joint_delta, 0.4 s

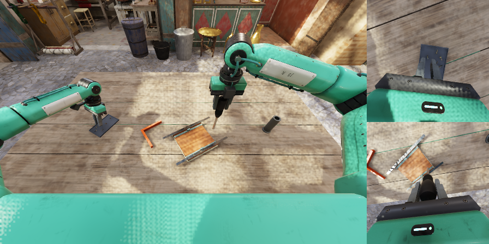R joints 87 41 -76 116 -86 102 76, 495 -149 268, -2 0 -100, 0 -100 0, 37. L joints 70 58 -83 84 79 -99 -4, 565 476 66, -30 18 -94, 51 86 0, 15. Torso joints 611. Base. Head 0 52. Camera 131 1 635, 61 0 -79, 0 -100 0

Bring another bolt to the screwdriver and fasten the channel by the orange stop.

R507499505497509506501491 L512507492496512526633503 T493 B500500500 E500500
